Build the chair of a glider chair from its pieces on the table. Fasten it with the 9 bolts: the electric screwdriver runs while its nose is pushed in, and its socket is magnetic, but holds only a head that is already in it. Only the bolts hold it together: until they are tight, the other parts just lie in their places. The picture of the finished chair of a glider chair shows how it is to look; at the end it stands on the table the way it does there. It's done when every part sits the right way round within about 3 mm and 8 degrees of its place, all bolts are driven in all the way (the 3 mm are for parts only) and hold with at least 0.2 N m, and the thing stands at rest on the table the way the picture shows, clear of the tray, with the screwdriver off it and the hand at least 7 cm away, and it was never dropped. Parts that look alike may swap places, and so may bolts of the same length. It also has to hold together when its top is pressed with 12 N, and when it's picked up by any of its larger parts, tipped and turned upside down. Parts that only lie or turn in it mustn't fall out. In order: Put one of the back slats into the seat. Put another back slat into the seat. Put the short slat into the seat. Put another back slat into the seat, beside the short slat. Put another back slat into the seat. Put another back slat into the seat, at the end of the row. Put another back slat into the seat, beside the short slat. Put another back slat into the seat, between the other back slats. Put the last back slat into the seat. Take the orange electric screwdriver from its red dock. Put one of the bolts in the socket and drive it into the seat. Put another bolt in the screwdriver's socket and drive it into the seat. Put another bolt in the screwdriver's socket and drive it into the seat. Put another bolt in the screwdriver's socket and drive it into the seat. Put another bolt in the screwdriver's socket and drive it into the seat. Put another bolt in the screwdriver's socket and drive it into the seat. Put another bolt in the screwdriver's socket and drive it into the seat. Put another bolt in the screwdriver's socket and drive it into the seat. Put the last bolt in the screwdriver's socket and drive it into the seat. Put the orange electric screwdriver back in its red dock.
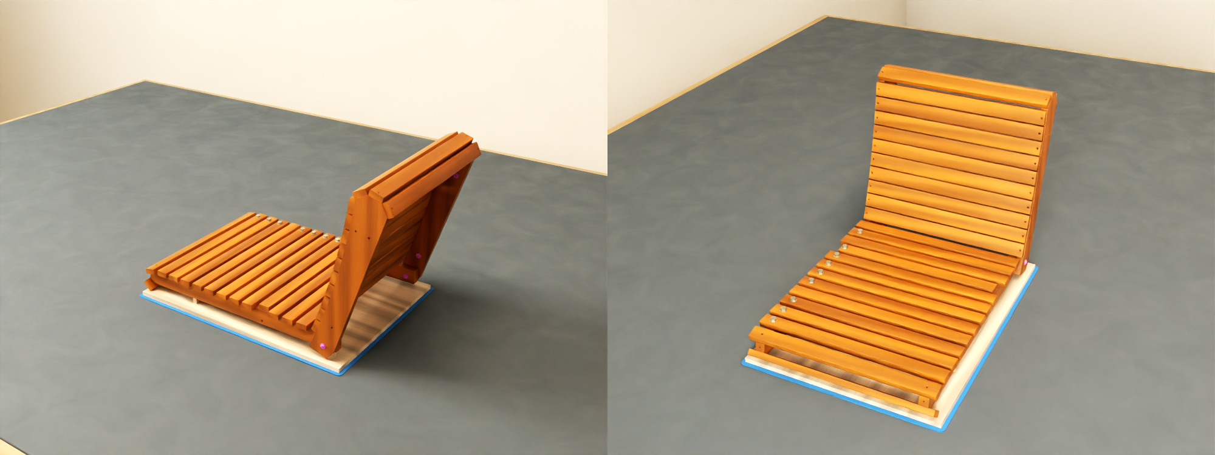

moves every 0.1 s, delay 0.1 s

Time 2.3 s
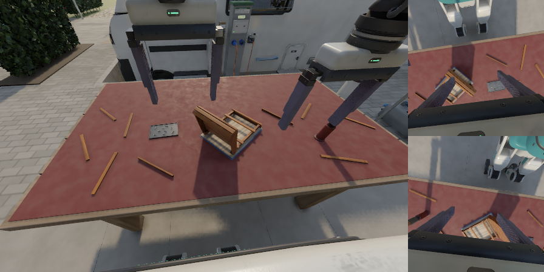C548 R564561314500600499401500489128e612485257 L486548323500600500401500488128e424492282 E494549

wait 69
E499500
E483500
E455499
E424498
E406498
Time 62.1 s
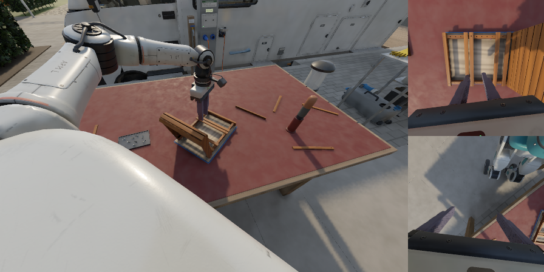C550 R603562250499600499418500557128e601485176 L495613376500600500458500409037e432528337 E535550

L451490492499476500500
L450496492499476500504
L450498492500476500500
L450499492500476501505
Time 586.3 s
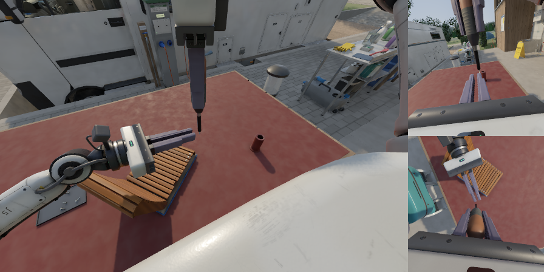C550 R494547316500600500497500600033e567497318 L487577317584522549550503413010e381570228 E475550

R488514500500499500500 L453508504499502516500
R487523500 L450513501498503517500
R487528501500498500500 L449516499498503517500
R487530500 L449518496498503517500e490481489
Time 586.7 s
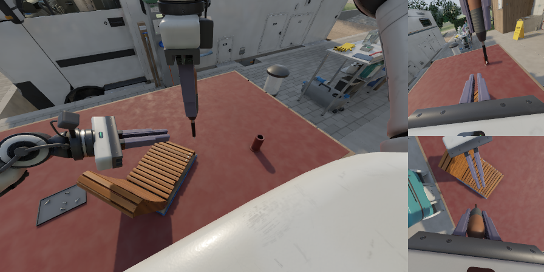C550 R490555316500600500495500600033e563498320 L467581318578542546545512412010e376562224 E475550

R488530499500498500500 L450519494498503517500
R489530499500498501500e492509505 L450520492497504517500
R490530499500498501500 L451521490497504516500
R490530500500498500500 L451522488497504516500
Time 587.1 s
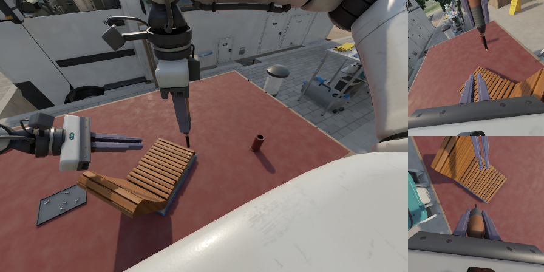C550 R484570316500600501492499600033e558504323 L442590315566564540535520409010e372554217 E475550

R490530501500498500500 L451523488497505517500
R490529502500498501500 L451523488496505517500
R491529502500498500500 L451523487496505516500
R492529500500498500500 L452522487496506516500
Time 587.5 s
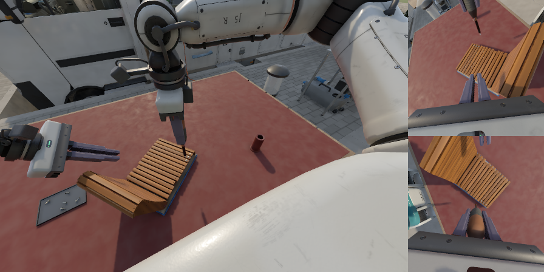C550 R480582317500600500489500599033e555509325 L423599310553578533524523406010e371551215 E475550

R492527499 L452523486496506516500
R494523500500499500500 L453523485495506516500
R497517500 L454522483495506516500
R499511500 L455522481495506515500e498493496
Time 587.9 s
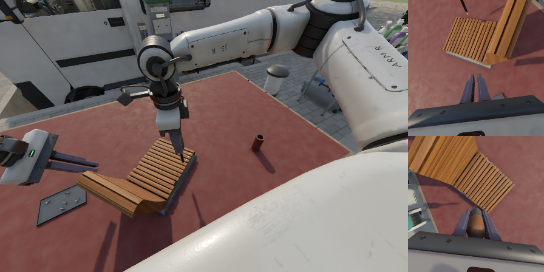C550 R477594317500600500487500599033e550515327 L403609303536591523510521403010e370549213 E475550

R500506500e500500500 L455523479494506515500
L455524478494506515500
L455524476494507515500
L457525475493507515500
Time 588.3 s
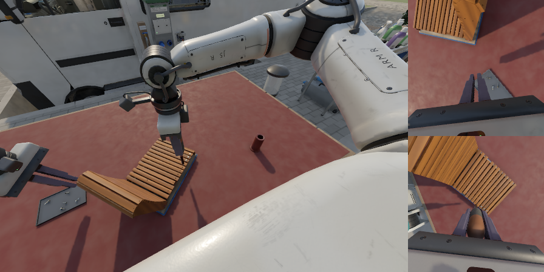C550 R477596317500600500487500599033e549516327 L383619294517598512497513401010e369547211 E475550

L461524475493506514500
L468523476494505512500
L476519481496505509500
L486514488497503506500
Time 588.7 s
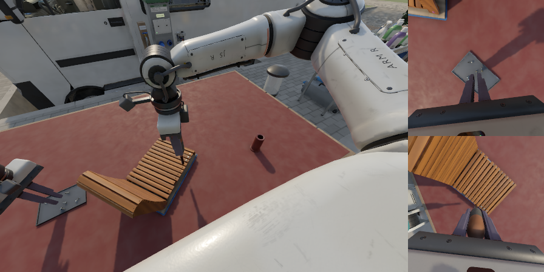C550 R477596317500600500487500599033e549516327 L366630283498600502485502401010e369548208 E475550

L494509494
L498504498
hold
L500500500
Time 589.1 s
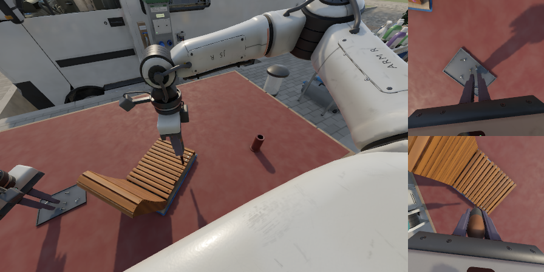C550 R477596317500600500487500599033e549516327 L365632281495600501484500401010e369549207 E475550

hold
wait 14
R500500499
R497505499
R494509499
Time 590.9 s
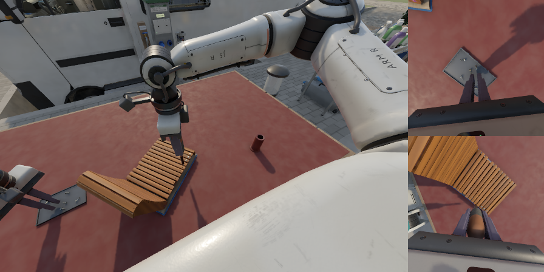C550 R476597317500600500487500599033e549516327 L365632281495600501484500401010e369549207 E475550

R496507499
R499503499
R500502499
R500502500
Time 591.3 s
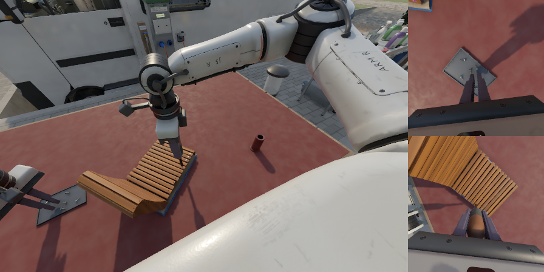C550 R475600316500600500487500599033e547517327 L365632281495600501484500401010e369549207 E475550

R500503500
R500502500
R500501500
hold
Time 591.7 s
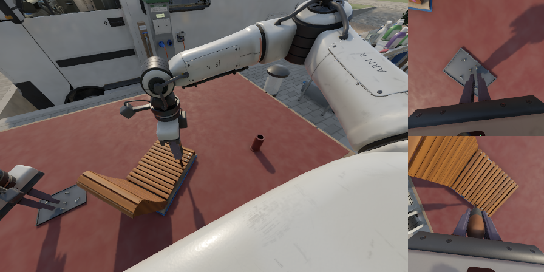C550 R475601316500600500487500599033e547518327 L365633281495600501484500401010e369549207 E475550

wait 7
R500500500
R501502500
R501503500
R501504500
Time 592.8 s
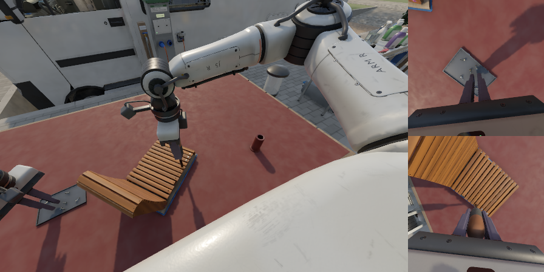C550 R475602316500600500487500599033e547518328 L365633281495600501484500401010e369549207 E475550

R501506500
R501507500
R501506500
hold
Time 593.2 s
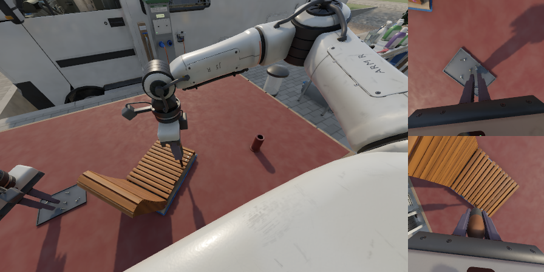C550 R475603317500600501487499599033e547519328 L365633281495600501484500401010e369549208 E475550

R502505500
R502505501
hold
R502505501
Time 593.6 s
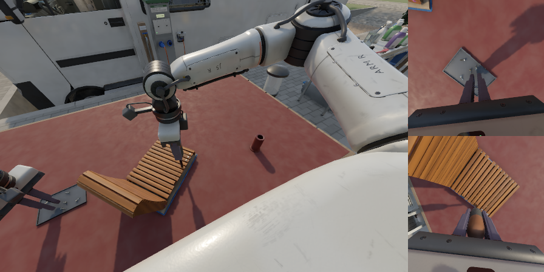C550 R475603317499600500487500599033e548519328 L365633281495600501484500401010e369549208 E475550

R502505500
hold
R502505499
hold
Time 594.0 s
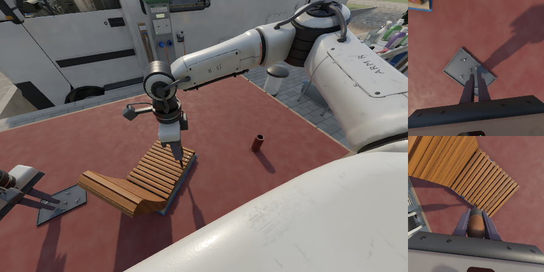C550 R475603317499600500487500599033e548519328 L365633281495600501484500401010e369549208 E475550

hold
hold
hold
R502505500
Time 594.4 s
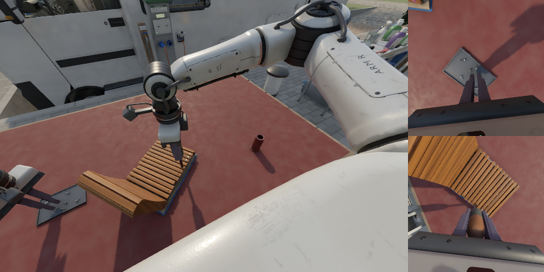C550 R475603316499600501487499599033e548519328 L365633281495600501484500401010e369549208 E475550

hold
hold
hold
R501505500
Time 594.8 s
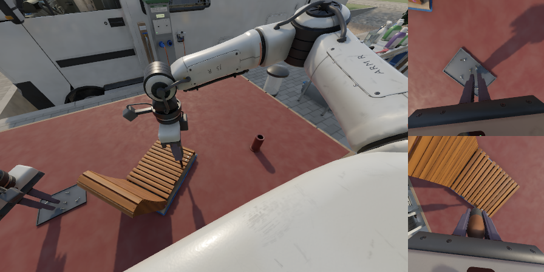C550 R475603316499600501487499599033e548519328 L365633281495600501484500401010e369549208 E475550

hold
hold
hold
hold
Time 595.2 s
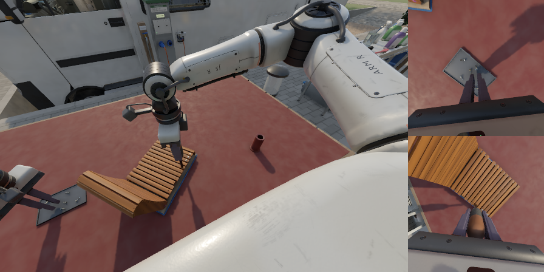C550 R475603316500600501487499599033e547519328 L365633281495600501484500401010e369549208 E475550

hold
hold
hold
hold
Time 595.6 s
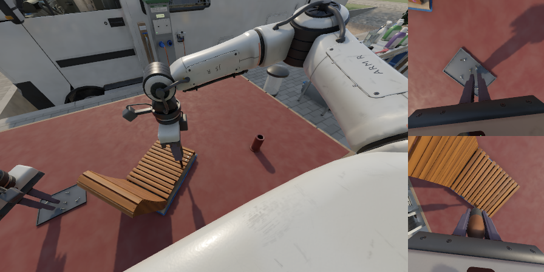C550 R475603316500600501487499599033e547519328 L365632281495600501484500401010e369549207 E475550

hold
hold
hold
hold
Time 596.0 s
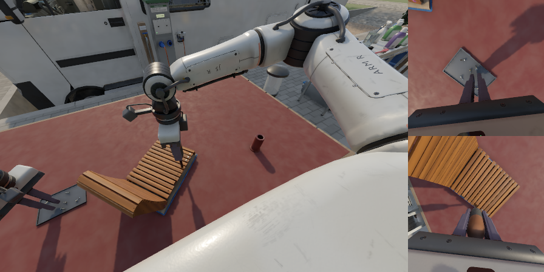C550 R475603316500600501487499599033e547519328 L365632281495600501484500401010e369549207 E475550

hold
R501505500
R501506500
hold
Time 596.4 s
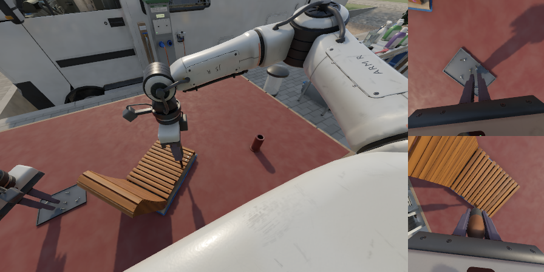C550 R475604316500600501487499599033e547520328 L365632281495600501484500401010e369549208 E475550

hold
R501505500
hold
R501505499500500500500
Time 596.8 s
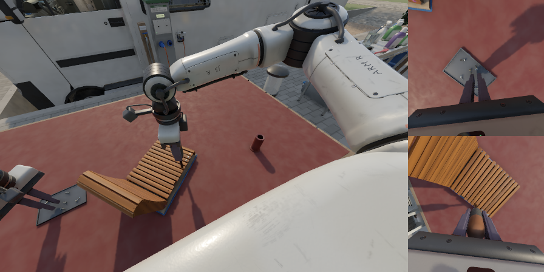C550 R475604316500600501487499599033e547520328 L365632281495600501484500401010e369549208 E475550

hold
R501506500
hold
hold
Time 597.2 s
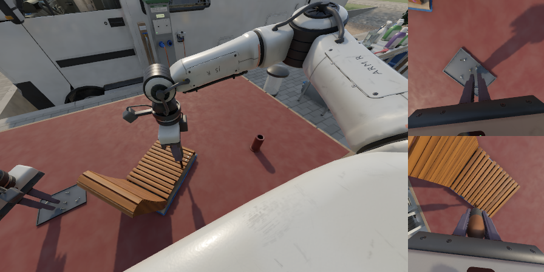C550 R475604316500600501487499599033e547520328 L365632281495600501484500401010e369549208 E475550

hold
hold
hold
hold
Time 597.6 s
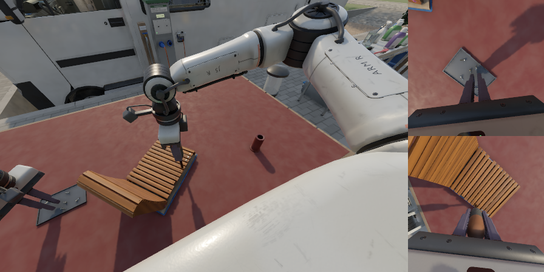C550 R475604316500600501487499599033e547520328 L365632281495600501484500401010e369549208 E475550

hold
hold
hold
hold
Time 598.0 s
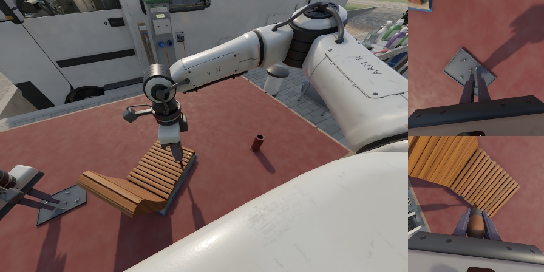C550 R475604316500600501487499599033e547520328 L365632281495600501484500401010e369549208 E475550

hold
hold
hold
hold
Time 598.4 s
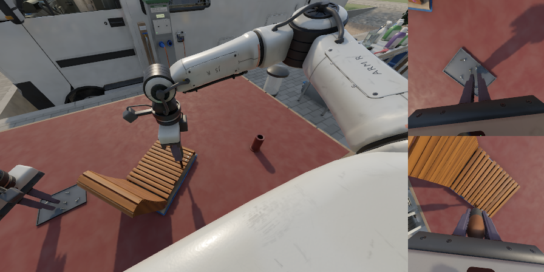C550 R475604316500600501487499599033e547520328 L365632281495600501484500401010e369549208 E475550

hold
hold
hold
hold
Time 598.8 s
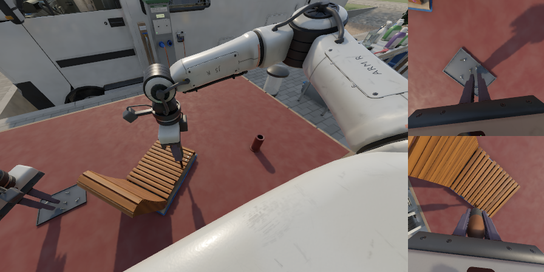C550 R475604316500600501487499599033e547520328 L365632281495600501484500401010e369549208 E475550

hold
hold
hold
hold
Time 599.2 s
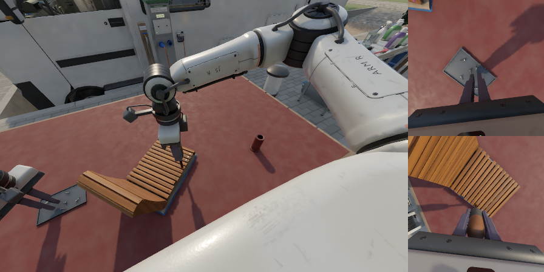C550 R475604316500600501487499599033e547520328 L365632281495600501484500401010e369549208 E475550

hold
hold
hold
hold
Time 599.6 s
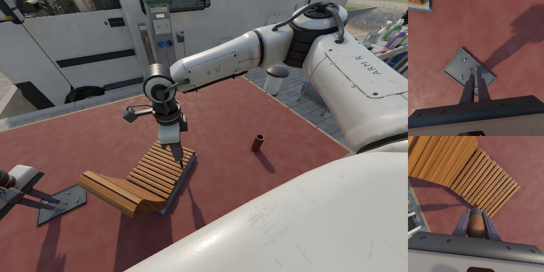C550 R475604316500600501487499599033e547520328 L365632281495600501484500401010e369549208 E475550

hold
hold
hold
hold
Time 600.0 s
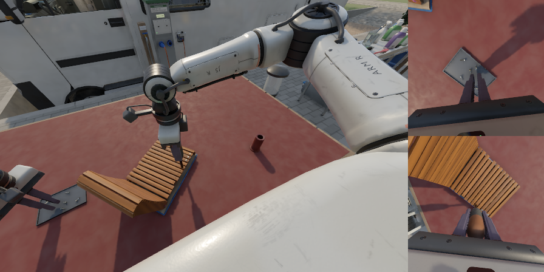C550 R475604316500600501487499599033e547520328 L365632281495600501484500401010e369549208 E475550

hold
hold
hold
hold
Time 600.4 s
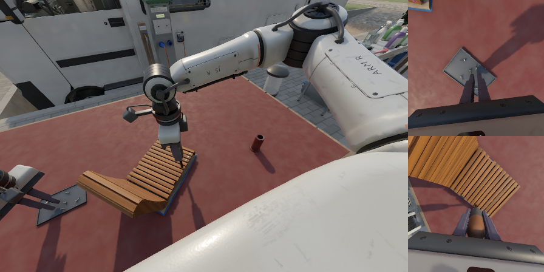C550 R475604316500600501487499599033e547520328 L365632281495600501484500401010e369549208 E475550

hold
hold
hold
hold
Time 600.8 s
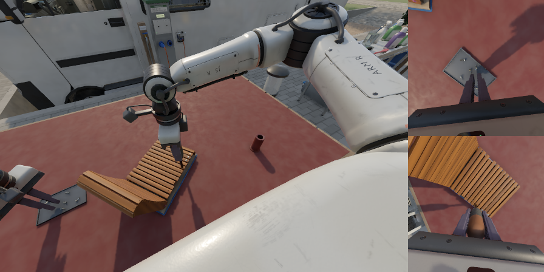C550 R475604316500600501487499599033e547520328 L365632281495600501484500401010e369549208 E475550

hold
hold
hold
hold
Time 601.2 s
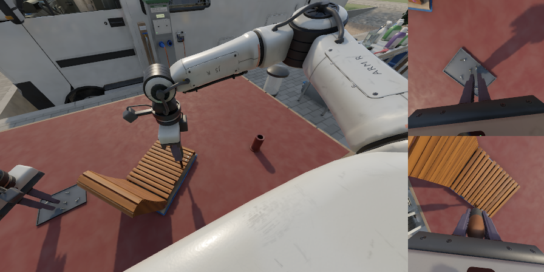C550 R475604316500600501487499599033e547520328 L365632281495600501484500401010e369549208 E475550

hold
hold
hold
hold
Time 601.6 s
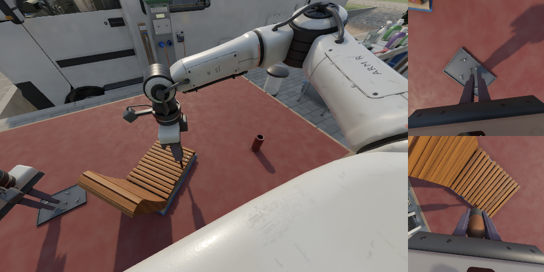C550 R475604316500600501487499599033e547520328 L365632281495600501484500401010e369549208 E475550

hold
hold
hold
hold
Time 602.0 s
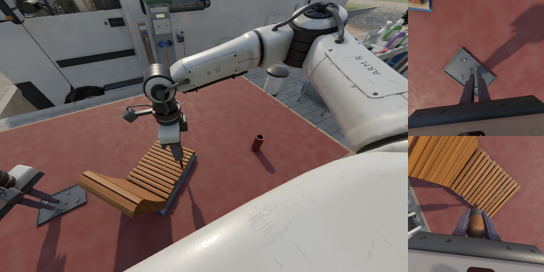C550 R475604316500600501487499599033e547520328 L365632281495600501484500401010e369549208 E475550

hold
hold
hold
hold
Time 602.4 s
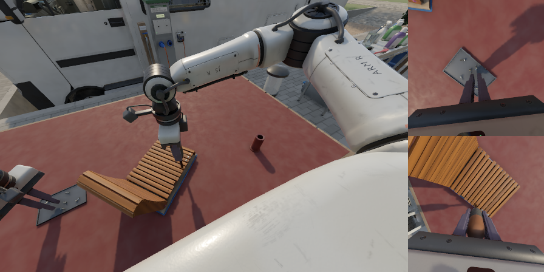C550 R475604316500600501487499599033e547520328 L365632281495600501484500401010e369549208 E475550

hold
hold
hold
hold
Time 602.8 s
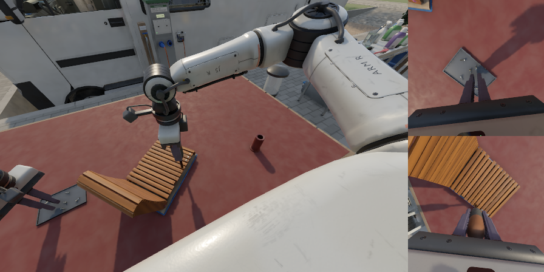C550 R475604316500600501487499599033e547520328 L365632281495600501484500401010e369549208 E475550

hold
hold
hold
hold
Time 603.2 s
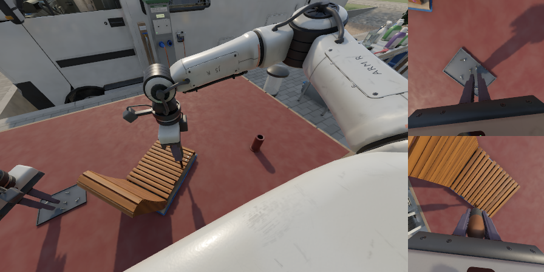C550 R475604316500600501487499599033e547520328 L365632281495600501484500401010e369549208 E475550

hold
hold
hold
hold
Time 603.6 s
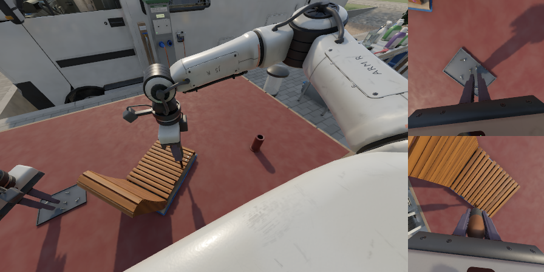C550 R475604316500600501487499599033e547520328 L365632281495600501484500401010e369549208 E475550

hold
hold
hold
hold
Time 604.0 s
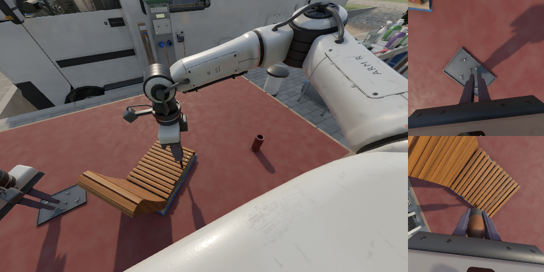C550 R475604316500600501487499599033e547520328 L365632281495600501484500401010e369549208 E475550

hold
R500503500 L501501502500500500503
R499498500 L503503505500499500503
R499495500 L504505507500498500503
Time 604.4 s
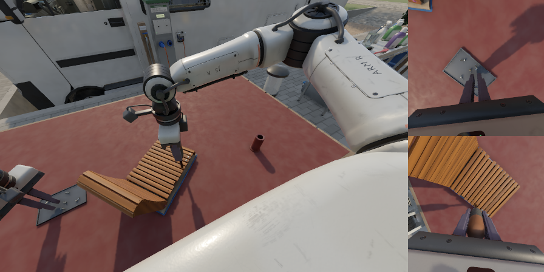C550 R475604316500600501487499599033e547520328 L365633282495600501484500401010e369549208 E475550

R499494499 L505507508500498500503
R499490499 L504507506500498500496
R500487499 L501507503
R501489500 L499506501
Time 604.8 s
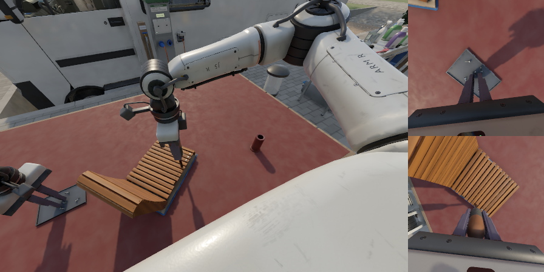C550 R475601316500600501487499599033e547518327 L367635285495600501488500401013e370551211 E475550

R501491500 L500504500500500500505
R500494500 L500502500
L500502499
hold
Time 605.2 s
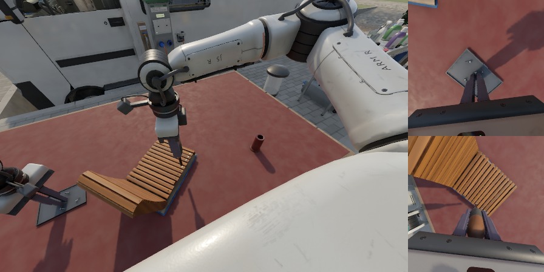C550 R475598316500600500487500599033e548517327 L366637285495600501488500401007e370551211 E475550

R500499500
R500499500 L500502500500500500493
hold
hold
hold
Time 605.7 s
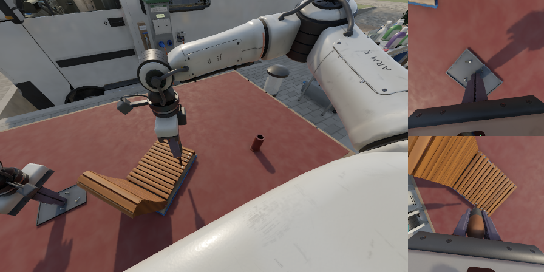C550 R475598316500600501487499599033e548517327 L366637285495600501488500401002e370551211 E475550

hold
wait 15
R501496500500501500500 L500501499
R502492500500502500500 L501499499
R504484500500504500500 L501494500
